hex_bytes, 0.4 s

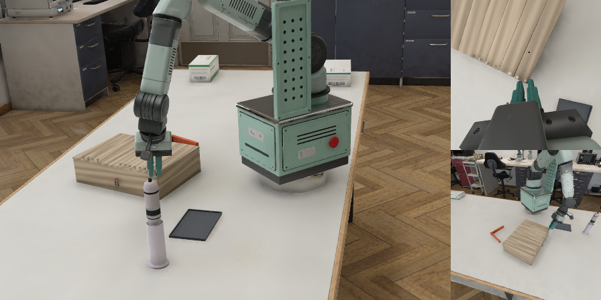R -229 675 1575, -9 94 34, 99 6 8, 10. Camera 772, -2 37 93, 100 5 0

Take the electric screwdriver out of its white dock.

81C7FB7B3800800800E44
